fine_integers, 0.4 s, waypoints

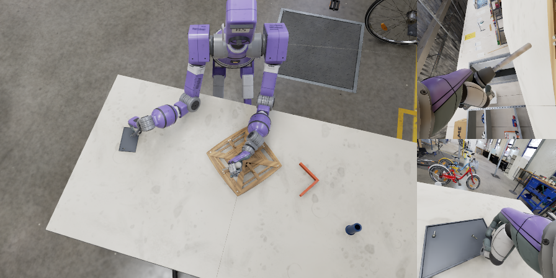R 392 -568 18, 14 -16 -98, -74 -67 0, 0, tips 18 36 106, 19 58 108, 6 44 74, -10 40 66. L 715 -9 160, 97 3 -24, -11 93 -34, 0, tips 35 -64 102, 20 -39 67, 6 -38 66, -10 -35 60. Base. Camera 1170 -88 1689, -40 -4 -92, -1 100 -3
39193,-56834,1797,27777,-12396,2921,0,1778,3645,10638,1856,5809,10819,614,4366,7432,-973,4000,6591,71452,-931,16039,-3539,17851,-2331,0,3495,-6431,10217,2012,-3855,6661,554,-3762,6629,-957,-3513,6020,0,0,0

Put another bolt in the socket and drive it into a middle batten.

40049,-58022,1398,28224,-11502,2970,7,1786,3651,10638,1855,5795,10808,576,4316,7391,-973,4007,6541,71435,-928,16080,-3557,17898,-2337,0,3402,-6432,10230,2061,-4648,5755,453,-4463,5930,-1072,-4291,5387,9,8,0
